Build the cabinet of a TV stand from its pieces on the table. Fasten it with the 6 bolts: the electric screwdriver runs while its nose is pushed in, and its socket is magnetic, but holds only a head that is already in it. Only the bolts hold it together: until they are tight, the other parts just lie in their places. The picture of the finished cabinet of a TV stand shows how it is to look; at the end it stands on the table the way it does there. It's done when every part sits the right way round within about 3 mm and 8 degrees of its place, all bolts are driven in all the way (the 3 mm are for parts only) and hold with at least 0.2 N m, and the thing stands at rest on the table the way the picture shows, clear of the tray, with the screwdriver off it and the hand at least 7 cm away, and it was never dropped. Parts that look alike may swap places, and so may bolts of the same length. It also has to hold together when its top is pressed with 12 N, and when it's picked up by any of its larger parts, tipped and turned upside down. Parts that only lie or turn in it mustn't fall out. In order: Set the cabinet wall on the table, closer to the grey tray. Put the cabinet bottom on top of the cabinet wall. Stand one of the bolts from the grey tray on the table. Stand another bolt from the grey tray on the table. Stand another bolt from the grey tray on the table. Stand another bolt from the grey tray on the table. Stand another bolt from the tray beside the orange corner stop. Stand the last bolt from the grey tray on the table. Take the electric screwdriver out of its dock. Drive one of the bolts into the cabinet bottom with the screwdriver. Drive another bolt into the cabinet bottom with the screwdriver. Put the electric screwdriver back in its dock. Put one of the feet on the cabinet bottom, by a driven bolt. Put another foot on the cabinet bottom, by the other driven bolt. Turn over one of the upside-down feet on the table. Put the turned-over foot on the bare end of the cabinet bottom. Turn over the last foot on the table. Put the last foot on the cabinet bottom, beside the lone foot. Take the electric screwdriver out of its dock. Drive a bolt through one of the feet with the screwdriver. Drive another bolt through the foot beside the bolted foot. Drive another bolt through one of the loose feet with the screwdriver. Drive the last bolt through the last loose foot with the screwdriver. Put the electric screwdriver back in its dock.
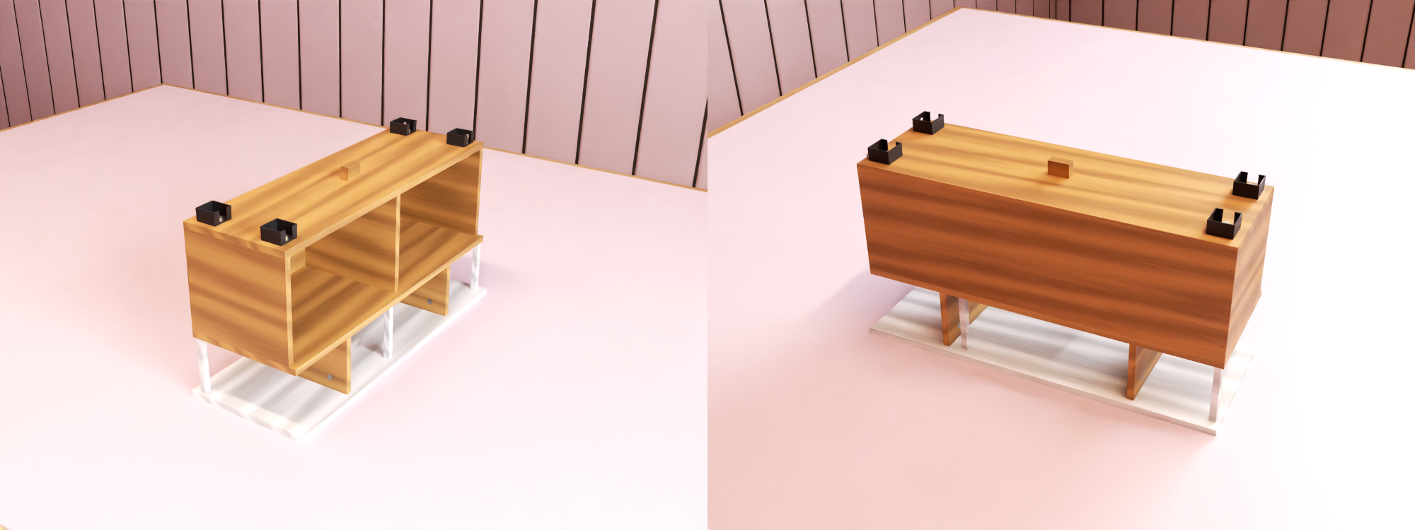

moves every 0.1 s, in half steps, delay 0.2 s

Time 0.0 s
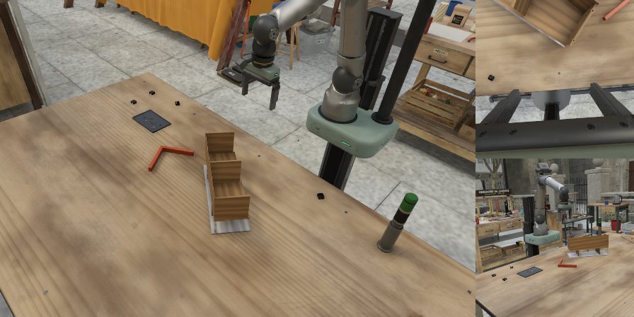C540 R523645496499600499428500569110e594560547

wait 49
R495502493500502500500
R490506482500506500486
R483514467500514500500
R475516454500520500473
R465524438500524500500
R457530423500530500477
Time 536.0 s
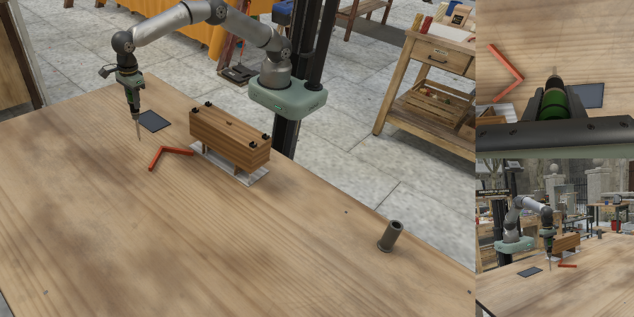C540 R413672524500600499426500568033e482602581

hold
hold
hold
R502500500
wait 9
R500502500
R500508500
R500508500
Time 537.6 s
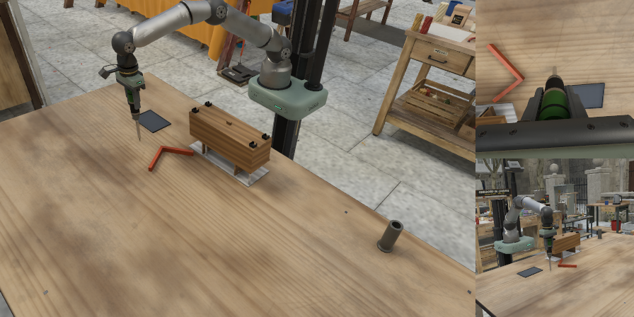C540 R413673524500600499426500568033e482602581

hold
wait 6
R500504500500502500500
R500504500500512500500
R500504500500526500500
R500504500500542500500e498506500
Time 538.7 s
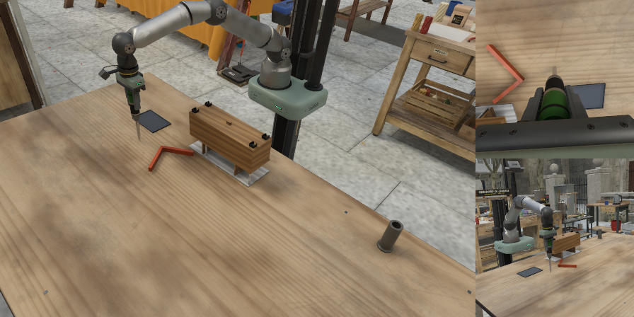C540 R413674524500600499428501569033e482602581

R500504500502552498500
R498504502502554498500
R498504500502546498500e496500497
R500504502500534498500
R500504502500518500500
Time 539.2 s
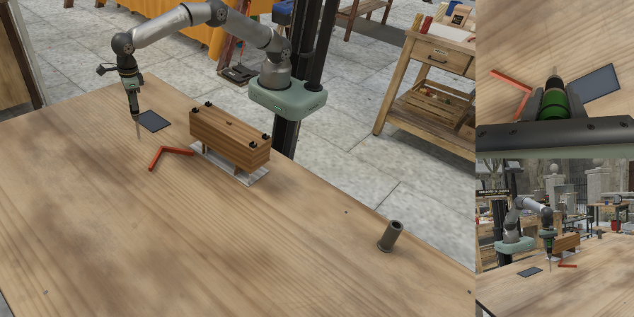C540 R413674524500600500462500593033e483603580

hold
hold
hold
hold
hold
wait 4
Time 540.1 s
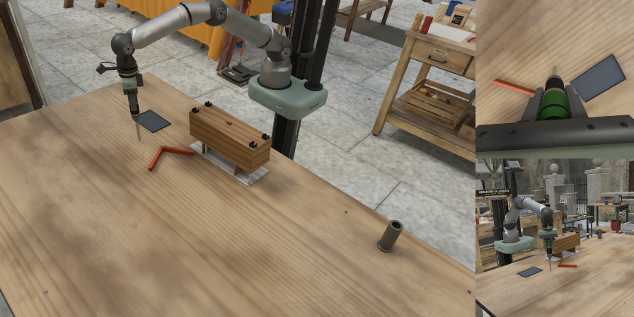C540 R413674524500600500473500596033e482603580

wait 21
R500498500
R500496500
R502490500
R506480499
R515468496500498500500
R527460492500496500500
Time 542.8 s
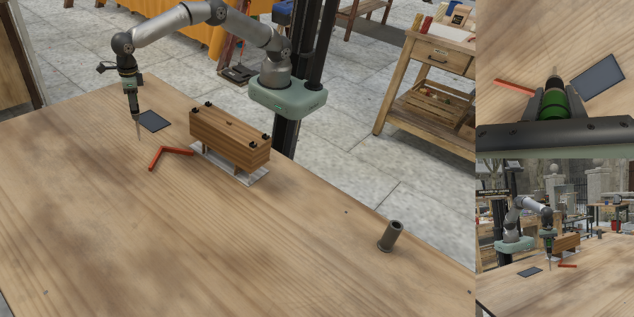C540 R413673524500600500473500596033e482602580

R543452486500494500500
R555444482500492500500
R568440480500492500500
R576438479500490500500
R580436476500488500500
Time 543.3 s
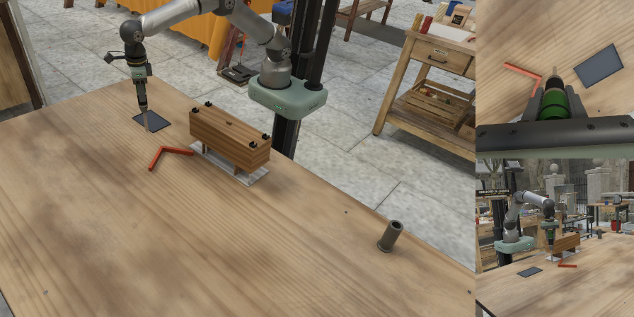C540 R422662521500600500469500595033e489593581

R583438474500488500500
R582438476500488500500
R582438476500490498500
R582440476500490498500
R582440478500488500500
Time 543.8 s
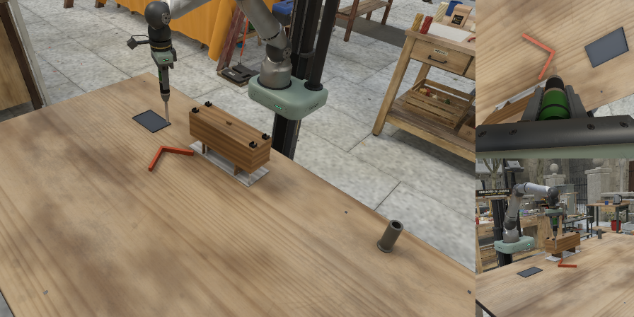C540 R444645515499600500459500591033e503580583

R582442478500488500500
R584450476500488500500e535484507
R587460473500488500500
R591468473500488500500
R595478472500486500500
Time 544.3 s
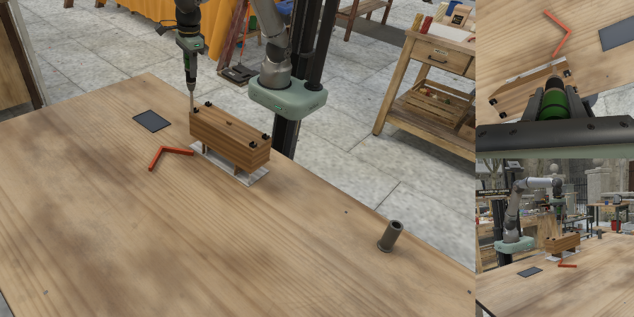C540 R470629507499600500448500586033e515572585

R597488470500486500500
R598492468500486500500
R600496468500486500500
R599498470500486500500
R597498472500486500500
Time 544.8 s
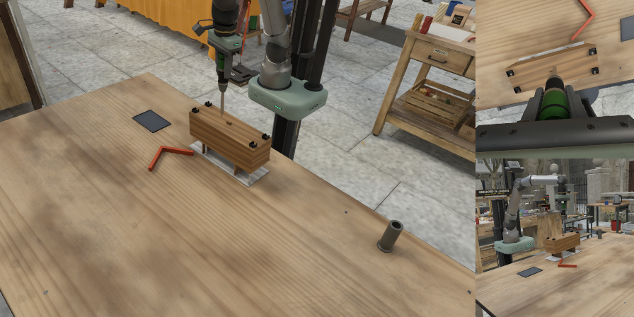C540 R494624500499600500438500579033e525569585

R591502473500488500500
R582508476500488500500
R570510480500490500500
R553510484500492500500
R534510489
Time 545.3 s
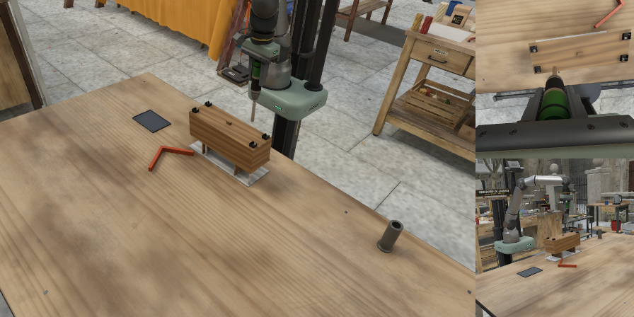C540 R522626492499600500428499570033e532568582

R517508494
R507506497
hold
hold
hold
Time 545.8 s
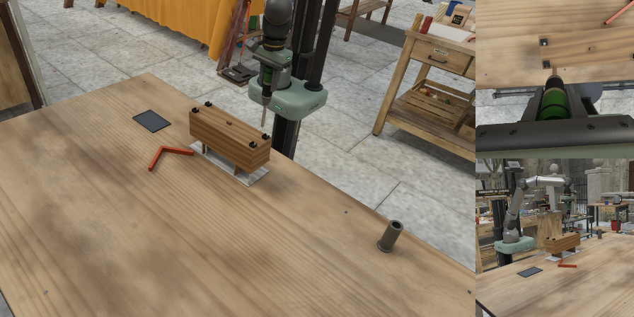C540 R529629489499600500426499568033e534569579

hold
hold
hold
hold
hold
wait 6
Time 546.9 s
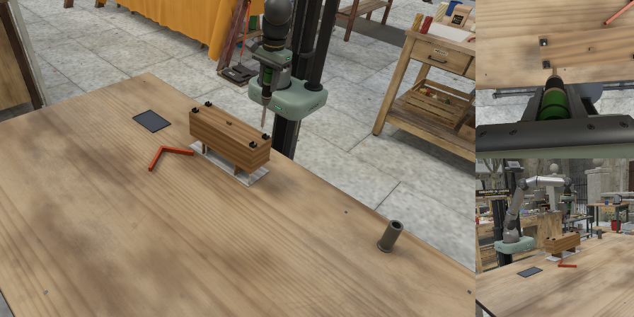C540 R529629489499600500426499568033e534569579

hold
hold
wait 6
R505498495
R515502482
R522506473
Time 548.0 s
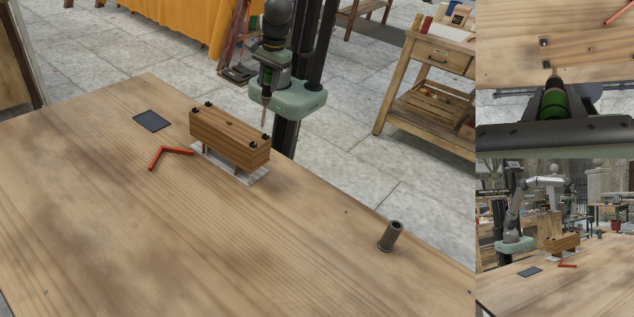C540 R529629489499600500427499568033e534569579

R519506479
hold
hold
hold
hold
